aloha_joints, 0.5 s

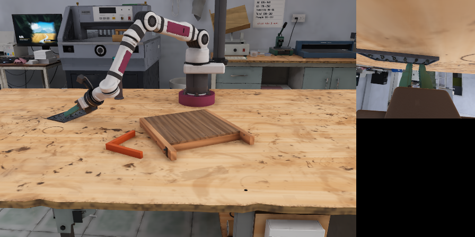R joints 42 69 78 -105 65 -57, 263 -505 28, -35 -79 -50, 91 -41 0, 12. Camera 1349 -32 384, -94 -4 -33, -4 100 -1
[0.731, 1.209, 1.359, -1.825, 1.139, -0.986, 0.15]

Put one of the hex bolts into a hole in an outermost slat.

[0.745, 1.250, 1.320, -1.835, 1.130, -0.982, 0.15]
